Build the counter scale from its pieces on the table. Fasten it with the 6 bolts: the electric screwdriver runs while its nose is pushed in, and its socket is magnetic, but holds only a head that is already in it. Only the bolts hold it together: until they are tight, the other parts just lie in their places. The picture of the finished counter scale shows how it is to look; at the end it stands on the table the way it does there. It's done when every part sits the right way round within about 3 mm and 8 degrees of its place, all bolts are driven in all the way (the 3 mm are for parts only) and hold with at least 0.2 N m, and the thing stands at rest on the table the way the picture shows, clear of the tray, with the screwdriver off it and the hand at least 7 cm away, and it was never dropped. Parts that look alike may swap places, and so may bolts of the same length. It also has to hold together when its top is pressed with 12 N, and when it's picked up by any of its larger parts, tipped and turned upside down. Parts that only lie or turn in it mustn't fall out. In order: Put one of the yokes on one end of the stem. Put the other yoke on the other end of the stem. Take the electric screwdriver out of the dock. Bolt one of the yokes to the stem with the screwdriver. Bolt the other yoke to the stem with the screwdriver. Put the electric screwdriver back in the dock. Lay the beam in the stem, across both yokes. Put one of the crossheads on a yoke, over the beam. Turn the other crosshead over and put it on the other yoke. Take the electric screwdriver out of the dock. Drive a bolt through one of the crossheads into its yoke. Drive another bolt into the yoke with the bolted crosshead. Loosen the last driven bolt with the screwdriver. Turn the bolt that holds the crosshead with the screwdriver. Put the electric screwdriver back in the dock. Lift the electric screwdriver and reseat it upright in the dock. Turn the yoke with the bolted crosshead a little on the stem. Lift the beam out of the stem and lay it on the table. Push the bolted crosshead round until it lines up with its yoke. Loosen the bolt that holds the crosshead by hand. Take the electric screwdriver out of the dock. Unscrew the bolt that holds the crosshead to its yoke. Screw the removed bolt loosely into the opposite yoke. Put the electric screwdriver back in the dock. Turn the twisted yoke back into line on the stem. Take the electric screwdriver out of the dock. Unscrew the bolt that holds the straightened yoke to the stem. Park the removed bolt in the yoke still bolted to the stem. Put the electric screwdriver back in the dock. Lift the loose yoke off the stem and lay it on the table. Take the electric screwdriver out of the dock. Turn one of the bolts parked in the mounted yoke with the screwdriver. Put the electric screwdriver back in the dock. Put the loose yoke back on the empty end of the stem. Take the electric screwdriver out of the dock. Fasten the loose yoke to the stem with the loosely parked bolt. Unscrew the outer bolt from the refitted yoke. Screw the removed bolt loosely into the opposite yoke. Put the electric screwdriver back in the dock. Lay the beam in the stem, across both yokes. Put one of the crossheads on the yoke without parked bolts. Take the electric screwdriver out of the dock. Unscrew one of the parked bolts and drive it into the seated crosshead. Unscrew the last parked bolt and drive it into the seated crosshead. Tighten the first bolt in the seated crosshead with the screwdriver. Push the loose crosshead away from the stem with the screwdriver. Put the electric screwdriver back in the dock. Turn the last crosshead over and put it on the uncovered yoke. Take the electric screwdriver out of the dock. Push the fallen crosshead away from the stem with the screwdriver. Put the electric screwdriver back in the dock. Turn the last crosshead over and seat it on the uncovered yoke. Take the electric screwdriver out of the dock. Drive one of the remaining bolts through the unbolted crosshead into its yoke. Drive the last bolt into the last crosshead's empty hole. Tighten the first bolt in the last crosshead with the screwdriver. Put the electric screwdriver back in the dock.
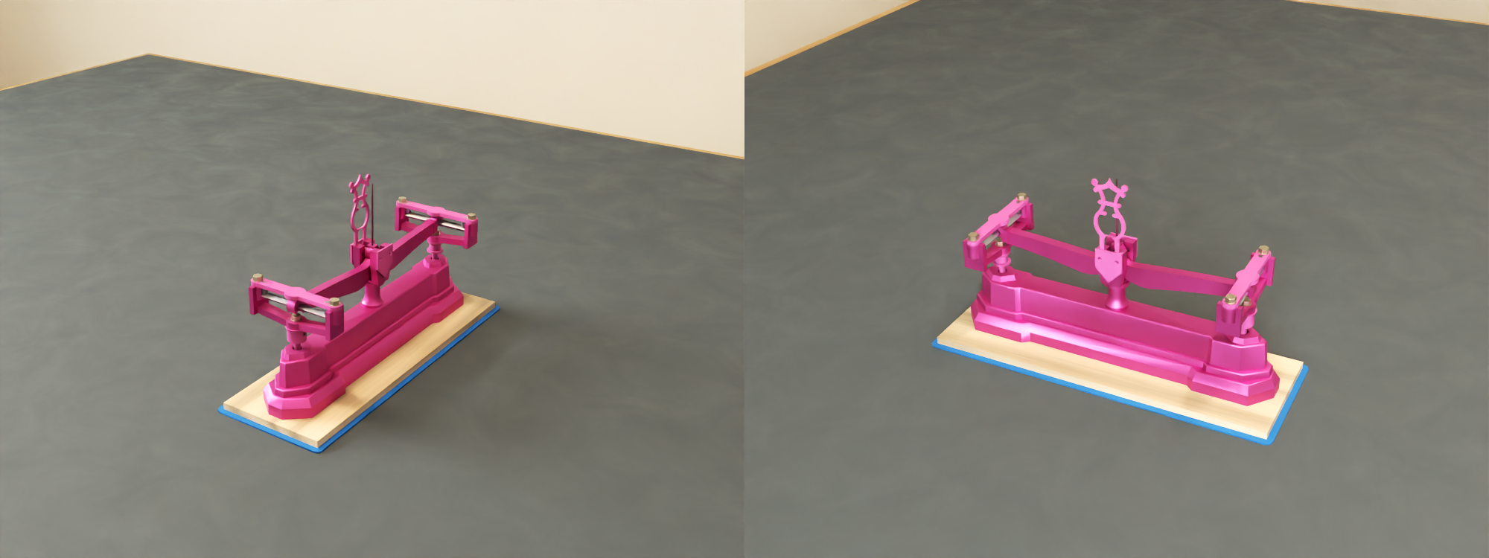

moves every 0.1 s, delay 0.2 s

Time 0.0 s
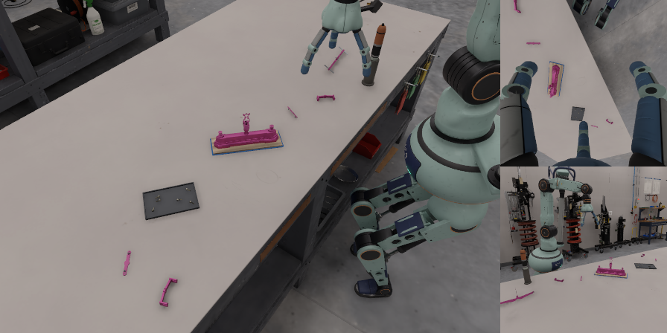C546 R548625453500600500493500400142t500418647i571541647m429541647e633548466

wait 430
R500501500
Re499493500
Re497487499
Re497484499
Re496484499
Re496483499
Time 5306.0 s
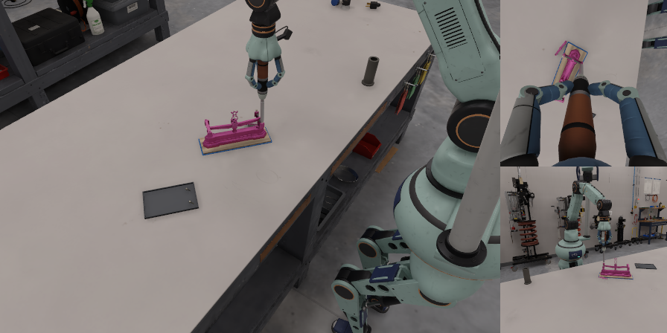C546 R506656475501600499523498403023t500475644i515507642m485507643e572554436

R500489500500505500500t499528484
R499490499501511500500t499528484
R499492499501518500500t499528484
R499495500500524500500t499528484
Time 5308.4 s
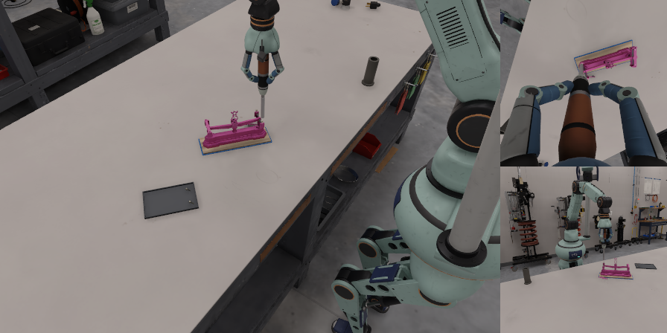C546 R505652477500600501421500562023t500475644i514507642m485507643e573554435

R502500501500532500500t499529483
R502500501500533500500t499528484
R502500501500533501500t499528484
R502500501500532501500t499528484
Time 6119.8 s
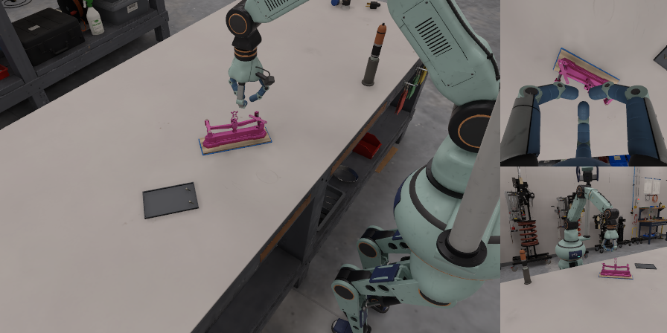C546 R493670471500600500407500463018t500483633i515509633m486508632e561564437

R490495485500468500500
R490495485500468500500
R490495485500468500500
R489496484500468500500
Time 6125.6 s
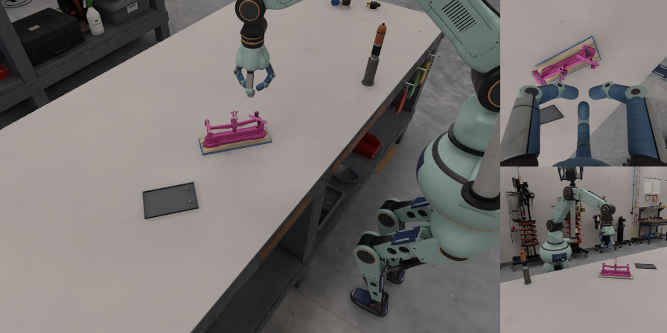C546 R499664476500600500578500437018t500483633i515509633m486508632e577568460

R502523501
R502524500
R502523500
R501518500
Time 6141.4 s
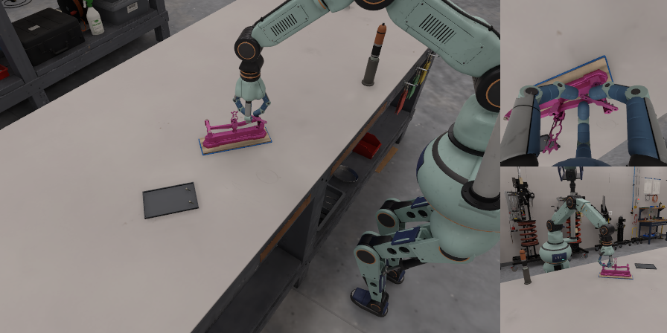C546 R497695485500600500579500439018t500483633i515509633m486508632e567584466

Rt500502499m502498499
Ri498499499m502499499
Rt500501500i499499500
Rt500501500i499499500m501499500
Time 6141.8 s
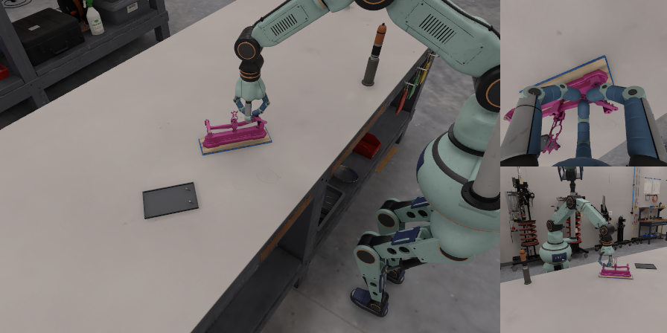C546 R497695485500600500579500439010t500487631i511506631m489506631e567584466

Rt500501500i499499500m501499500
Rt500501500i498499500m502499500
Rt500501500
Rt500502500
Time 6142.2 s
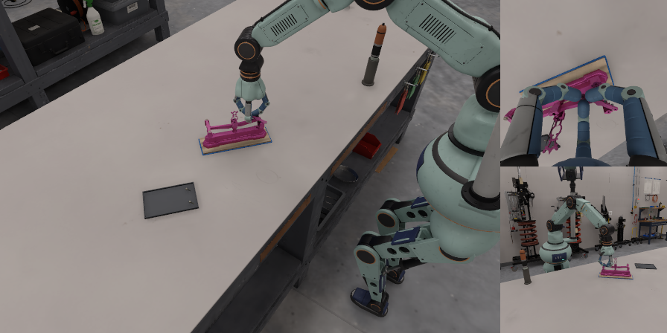C546 R497695485500600500579500439007t500488631i510506631m490506631e567584466

Ri498499499m502499499
hold
Rt500501499
hold
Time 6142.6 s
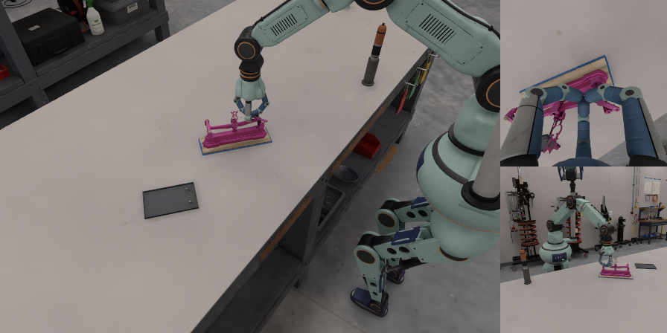C546 R497695485500600500579500439004t500489631i508505631m491505631e567584466

Rt500501500m502499500
Ri499499500
hold
Rt500501500i498499499
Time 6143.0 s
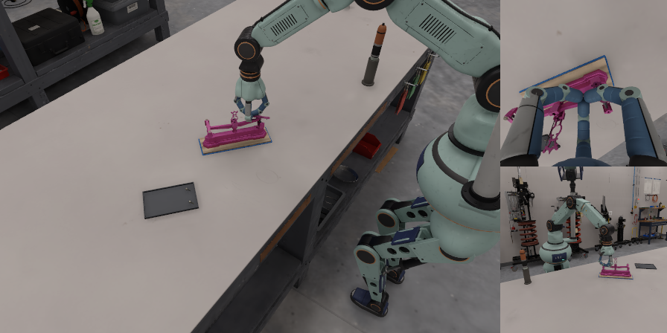C546 R497695485500600500579500439003t500490631i508505631m492504631e567584466

Rt500502500i498499499
Rt500499502i502501502m498501502
Rt500498501
Ri502501502m498501501
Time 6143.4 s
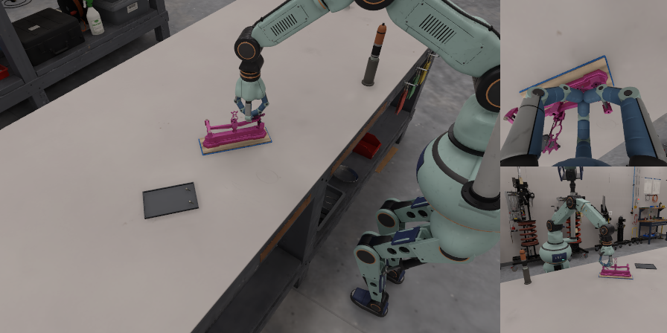C546 R497695485500600500579500439001t500491632i507504631m493504631e567584466

hold
hold
hold
hold
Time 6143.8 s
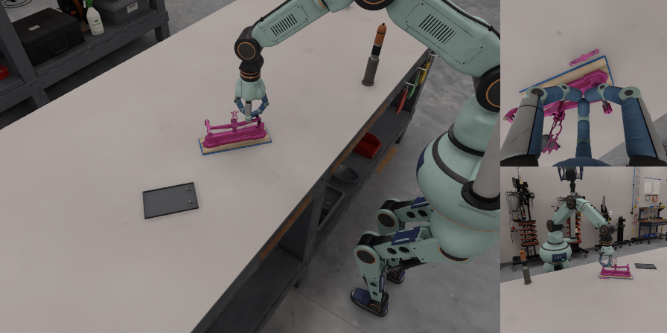C546 R497695485500600500579500439005t500489632i509505633m491505632e567584466

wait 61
Ri501501500
R501498500
R501495500t500497500i502502500m497502500
R501491500i502501500
R503487501t500494500i505503500m495503500
R504482501
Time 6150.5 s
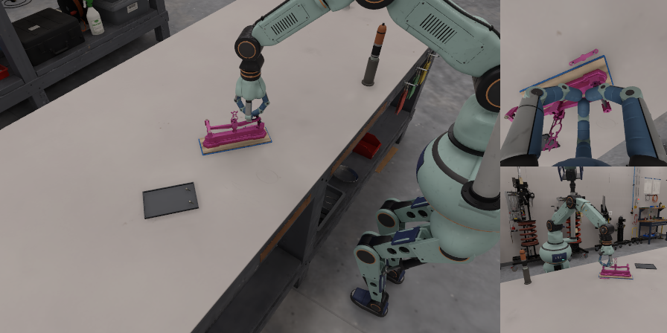C546 R497694485500600500579500439009t500487632i511506633m489506632e568583466

R506478502t500493500i507504500m493504500
R509474503m495503500
R511471503t500493500i506504500m493504500
R514471503
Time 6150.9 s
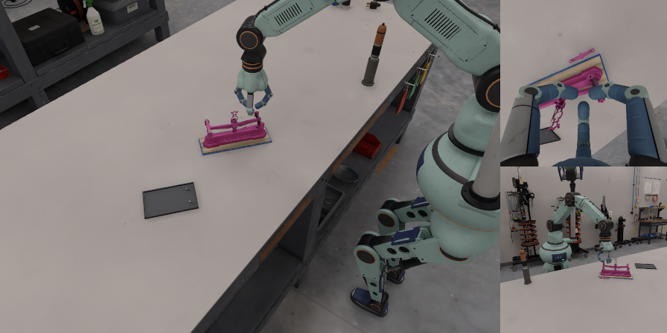C546 R499685486499600500579500439023t500480632i517510633m483510632e572576466

R515472504t500495500i505503500m495503500
R515475504
R512481503t500498500
R509487503
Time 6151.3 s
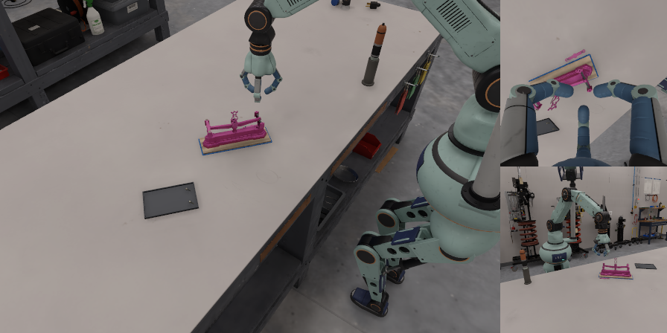C546 R505672488499600500579501439036t500474632i522513633m477513632e580567465

R505493502
R502497501
hold
hold
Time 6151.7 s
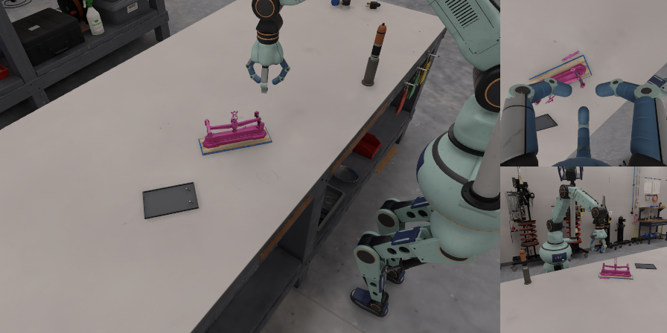C546 R509667489499600500579500439039t500473632i524514633m476514632e582564465

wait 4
Rt500498501i501500501m499501501
Rt500489508i509505508m491505508
Rt500472515i526515515m475515515
Rt500459514i539522513m461522513
Rt500464506i535520505m465520505
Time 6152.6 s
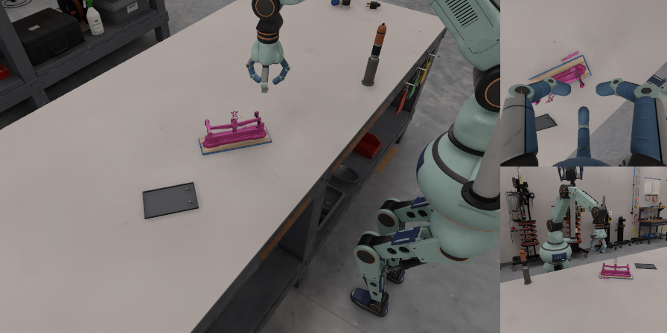C546 R509668489500600500579500439045t500469635i526515636m474515635e582564465

Rt500474499i522513499m478513499
hold
Ri503502499
hold
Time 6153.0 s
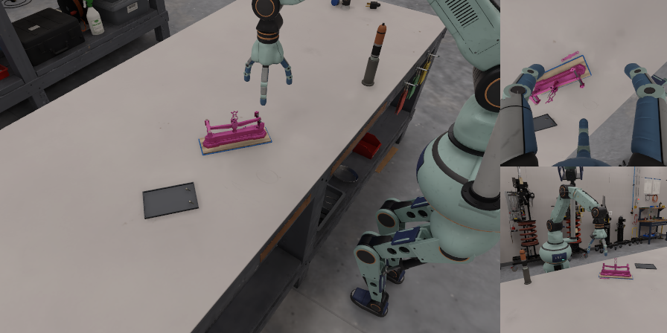C546 R509668489500600500579500439142t500421648i569540648m431540647e582564465

hold
hold
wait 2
R502498502500501500500t500511500i491495500m509494500
R506495504500504500500t500512500i490494500m510494500
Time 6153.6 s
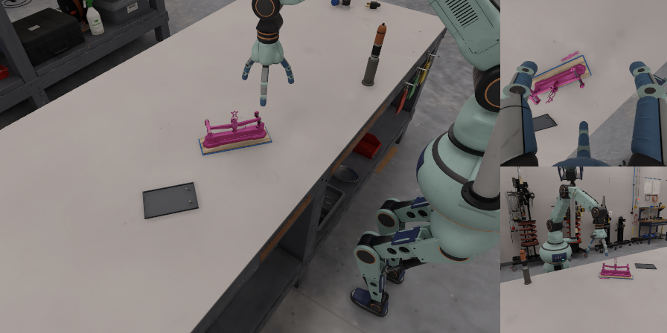C546 R509668489500600500579500439142t500418647i571541647m429541647e582564465

R512491508499508500500t500510499i492495499m509495499
R520488514499511499500t500507499i492495499m509495499
R528486520499514499500t500506500i491495500m509494500
R535484524499516499500t500505500i490494500m510494500
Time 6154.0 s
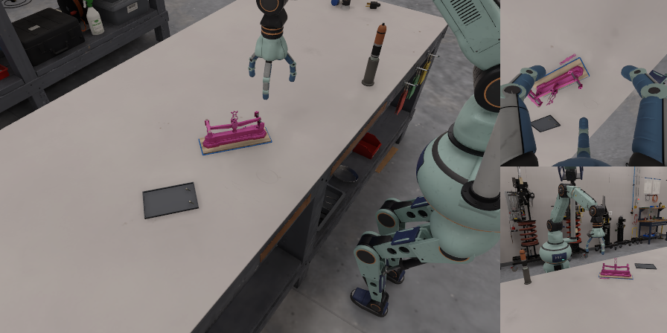C546 R514664493500600499572499431119t500432647i558534647m442534647e587561466

R541484528499517498500t500506500i490494500m510494500
R543486530499516498500t500507500i490494500m510494500
R542488530500516498500t500508500i490494500m510494500
R542489529500516498500t500508500i490494500m510494500
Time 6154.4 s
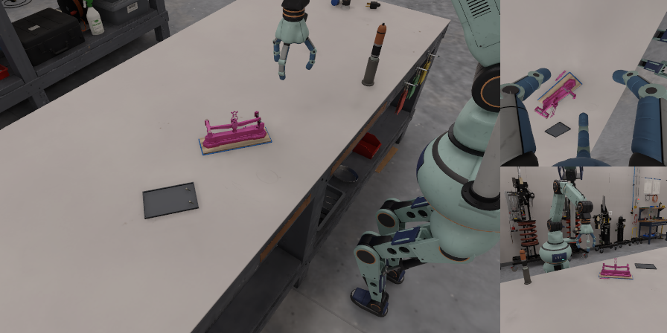C546 R531657505501600497553497415095t500440647i546527647m454526647e598554469

R541490528500516499500t500509500i490494500m510494500
R541490529501516499500t500509500i491495500m505497500
R541490529501516498500t500510500i495497500m505498500
R541491529501516498500t500512500i497498500m504498500
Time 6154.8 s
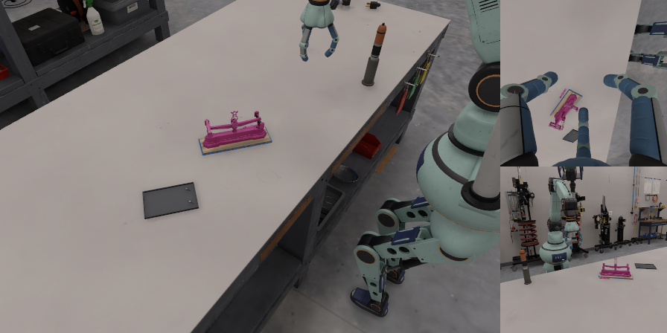C546 R547653516501600497533497406072t500450647i536520647m465520647e605550470

R541491530501516499500t500503500i495497499m505498499
R542491530502517499500t500511497i483491494m517490494
R542491530502517499500t500520493i474485488m526485488
R542492530502517499500t500519494i480489491m521488491
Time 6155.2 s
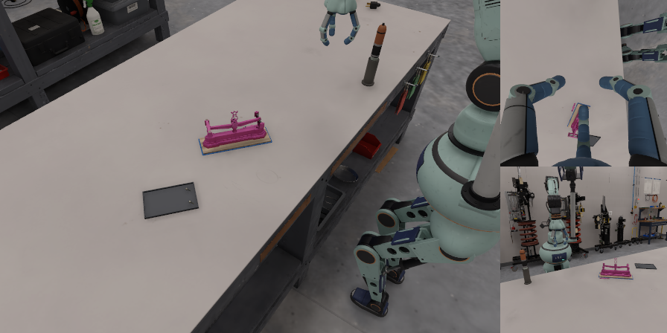C546 R568649531501600498505498400051t500461646i526515645m473516645e615546471

R542493530502518499500t500494503i514508505m486508505
R542493530502518500500
R542495530502518500500
R541497529501519499500
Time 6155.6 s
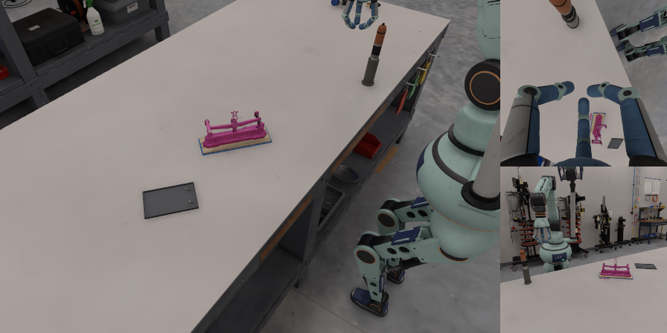C546 R584646543501600500481500402032t500471645i518511643m481511643e619545473

R539499528501520500500t500500499
R535500524500519500500t500500499
R527501517500515500500t500499500
R517501512500511500500t500500501
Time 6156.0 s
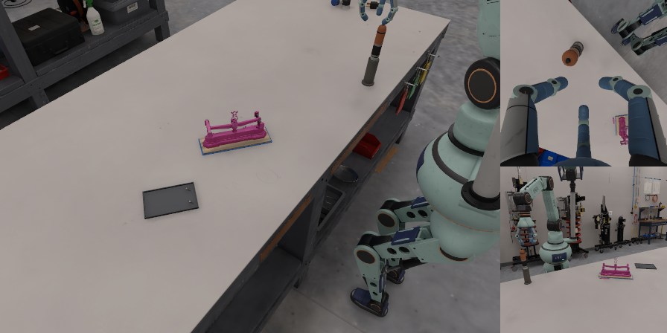C546 R604644556500600500450500413055t500465646i530518646m469518646e624547479

R510502507500507500500
hold
hold
hold
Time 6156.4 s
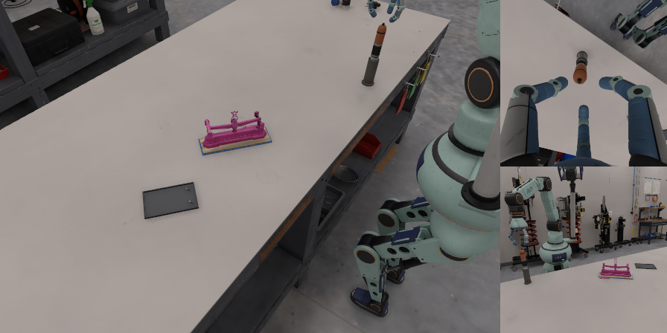C546 R609645560500600500441500420055t500464647i531518646m469518646e626548482

R500500500
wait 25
R500502500m501499500
R500506501499500500500
R500513502t500503499i498499500m502499500
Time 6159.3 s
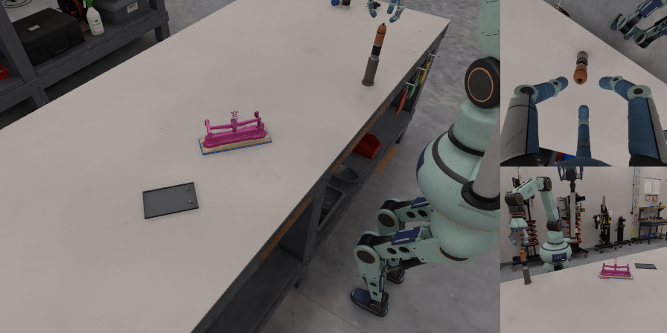C546 R609645560500600500441500419055t500464647i531518646m469518646e626548482

R500521502499500501500t500507498i493496498m506496498
R500528501t500510497i488493496m511494497
R499534500t500510497i488493496m512493496
R499535499t500495502i505503502m496502502
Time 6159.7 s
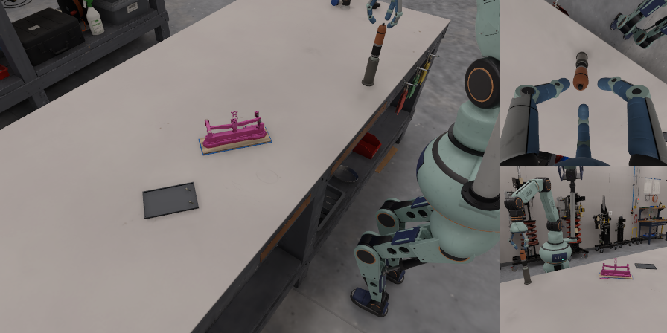C546 R609654561499600498441498419041t500471645i524514645m475514645e625550486

R499532498
R499529498m492505503
R500525499i503502501
R500520500
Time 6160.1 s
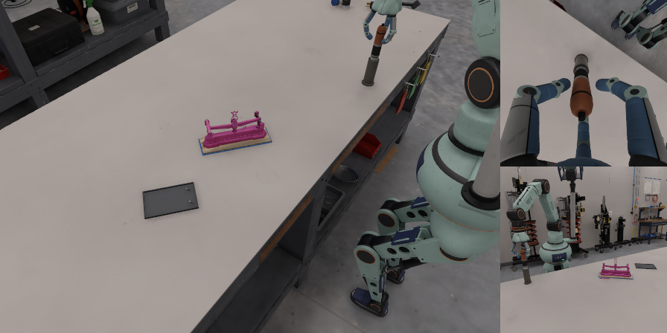C546 R608668560499600498441498419049t500467647i528516646m472516646e623555492

R500514500
R500509500
hold
hold
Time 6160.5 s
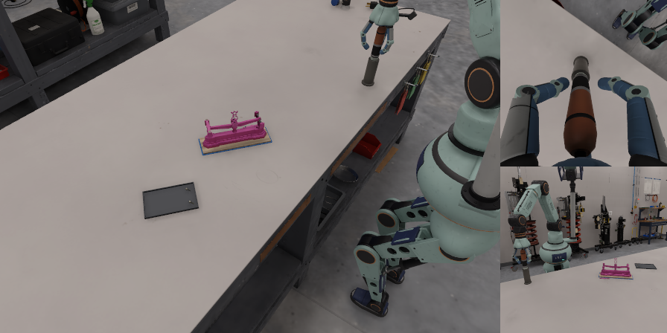C546 R608675560499600498441498419050t500466647i529517647m472517647e622557495

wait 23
R500501499
R500502499
R499503499
R499504499
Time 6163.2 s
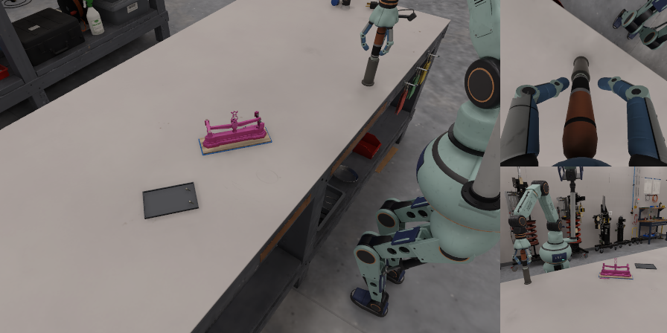C546 R608676560499600498441498419050t500466647i529517647m472517647e622557495

R500504499
R500504500
R500504501
R500505501499500500500
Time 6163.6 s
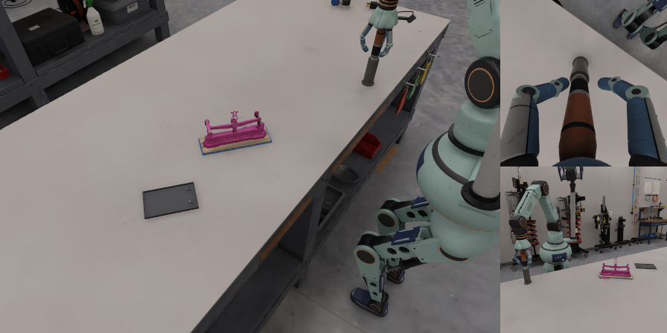C546 R608677559499600499441498419050t500466647i529517647m472517647e622558496

Rt500504499i497498499m503498499
Rt500512496i486492495m514492495
Rt500520493i476486489m524486489
Rt500522491i474485486m526485486
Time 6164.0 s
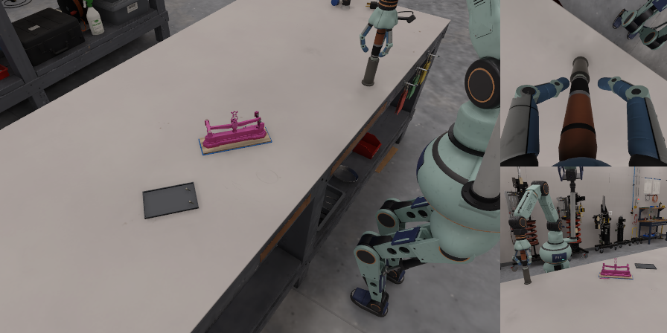C546 R608677560499600498441498419049t500467647i528517646m472516646e622558496

Rt500517493i487492493m513492493
Rt500516494i491494496m509494496
Rt500523490i482489490m518489490
Rt500527487i478486485m522486485
Rt500529485i476485482m524485482
Rt500529484i475484481m524484481
hold
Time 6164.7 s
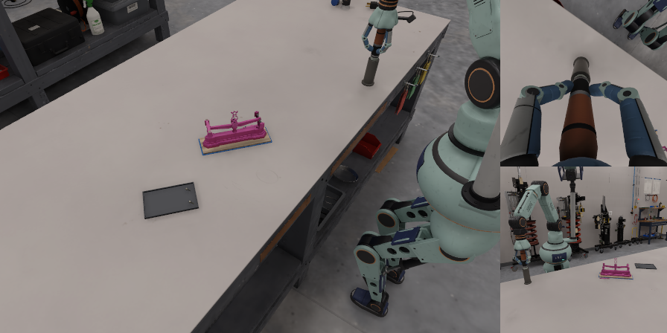C546 R608677560500600499441499419022t500475645i513509642m487508642e622558496

hold
Ri476484482
hold
R499504499
R499502498
R499498498
R499493498t500530484
R499485498
R499476498m524484481
R500470500t500529484i476483481m524483481
R500466502501500500500
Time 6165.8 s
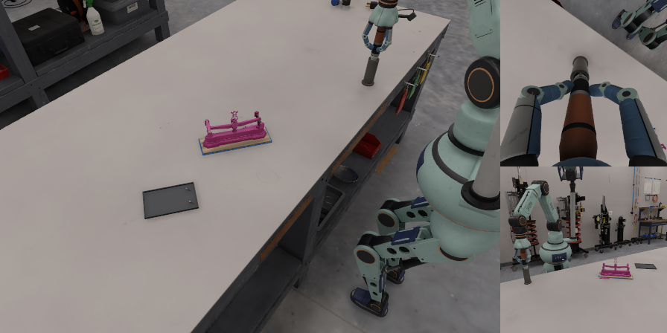C546 R608674559499600498441498419022t500475645i513509642m487509642e622556494

R500463502i477482481
R500464501
R500466501500500499500
R501470501
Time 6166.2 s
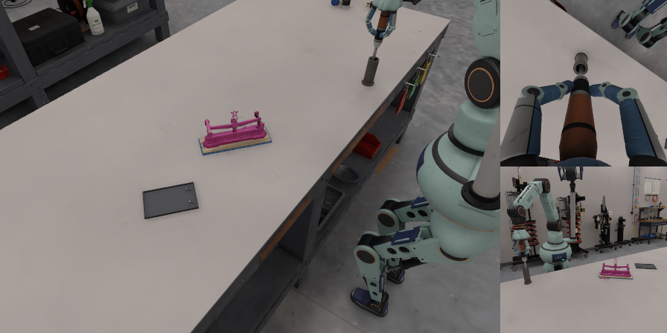C546 R608658560499600499441499419022t500475645i513509642m487509642e624550486

R501477500
R501484499
R500491499
hold
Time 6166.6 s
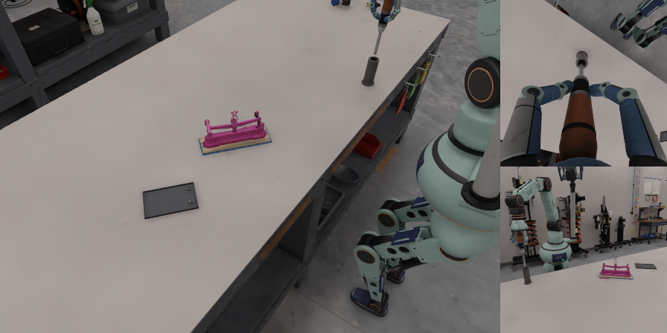C546 R608646560500600499441499419022t500475645i513509642m487509642e625548482

R500499500
Rm524482481
Ri477481481
R500499500501500500500
hold
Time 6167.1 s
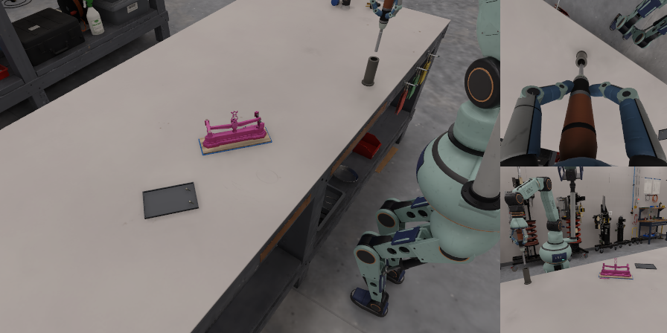C546 R608645560500600499441499419022t500475645i513509642m487509642e625548482

hold
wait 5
Ri478481481
hold
hold
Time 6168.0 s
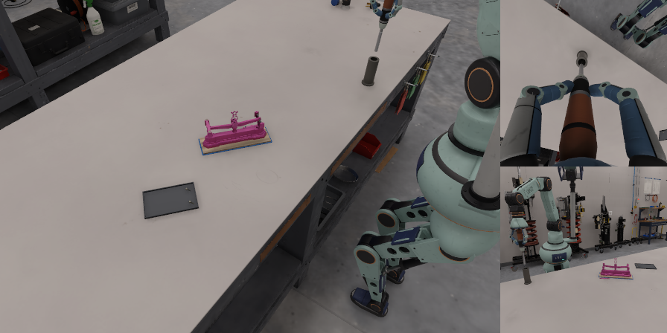C546 R608645560500600500441500419022t500475645i513509642m487508642e626548482

Rm523482481
hold
hold
hold
hold
hold
hold
hold
hold
Rt500530483
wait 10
Ri479481482
hold
hold
hold
hold
hold
Rm522482482
hold
hold
Ri479480482
Rt500531483
hold
Rt500530483
hold
hold
hold
hold
